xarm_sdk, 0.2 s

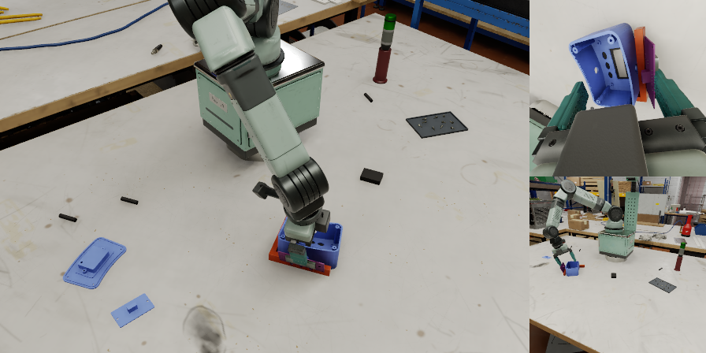R 395 -193 75, -19 31 -93, 49 -79 -36, 94. Camera 875 -688 816, -59 48 -65, 63 78 0
arm.set_servo_cartesian([394.8, -193.0, 75.2, -158.6, -0.3, 31.4])
arm.set_gripper_position(850)

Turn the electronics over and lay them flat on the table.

arm.set_servo_cartesian([392.2, -188.4, 75.1, -157.8, -0.3, 31.4])
